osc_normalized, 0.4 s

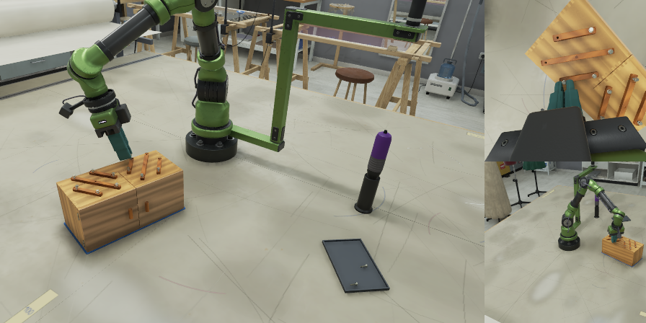R 352 -11 901, -17 22 -96, 77 63 0, 6. Camera 879 607 1348, -75 -42 -51, -52 85 6

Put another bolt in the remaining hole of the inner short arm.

[-0.008, 0.003, -0.005, 0.000, 0.000, 0.000, 1.00]
